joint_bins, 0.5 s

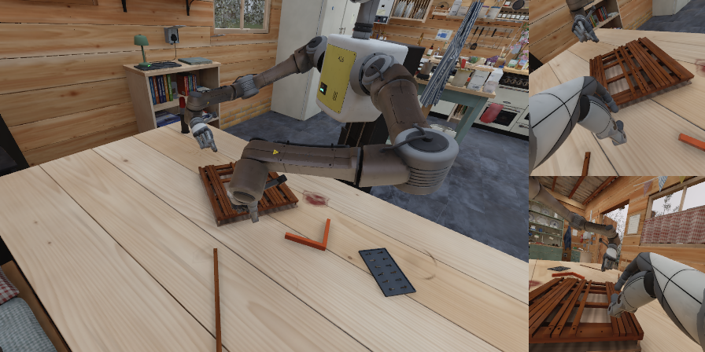R joints 50 30 -48 73 133 -63 -56, 591 30 115, -42 60 -68, 20 79 58, 0, tips 18 38 122, 19 63 124, 7 47 80, -11 44 71. L joints 36 75 -48 102 110 -65 -45, 515 379 87, -25 3 -97, -28 96 10, 9, tips 17 -33 122, 18 -68 124, 7 -47 80, -11 -44 71. Torso joints 729. Base. Camera 647 894 605, -25 -78 -57, -97 24 9

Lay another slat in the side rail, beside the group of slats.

128 128 128 128 128 128 128 3 128 128 128 128 128 128 128 128 128 128 128 128 116 136 136 106 131 161 160 21 128 128 128 128 128 128 128 128 128 128 128 128 128 128 128 128
